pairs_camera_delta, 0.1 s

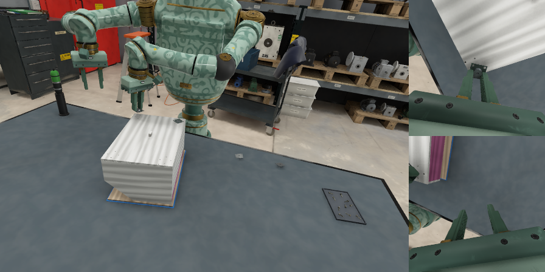R -417 -191 857, -10 86 51, -88 17 -45, 42. L -259 -114 877, -18 83 53, -60 34 -73, 16. Base. Camera 574, 10 -86 -51

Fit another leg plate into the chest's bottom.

R: position x=+0 y=+0 z=+0 | L: position x=+0 y=+5 z=+2 rotation rx=-2.1 ry=+7.7 rz=+1.4 grip=-4 | base forward=+0 left=+0 turn_left=+0.0
